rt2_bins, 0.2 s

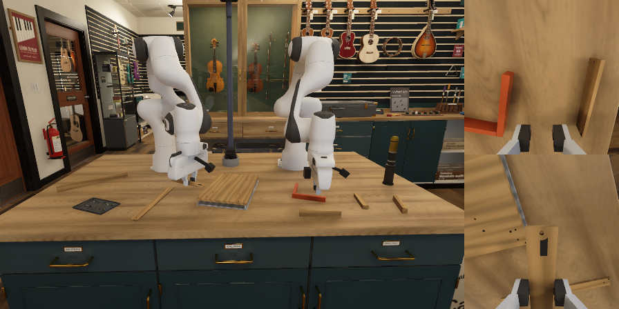R 540 -162 109, 0 -1 -100, 87 -49 0, 26. L 561 318 76, 0 0 -100, 99 -12 0, 24. Camera 1476 -18 463, -97 2 -26, 2 100 -1

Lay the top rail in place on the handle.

0 129 167 124 129 128 147 254 128 128 128 128 128 128 178
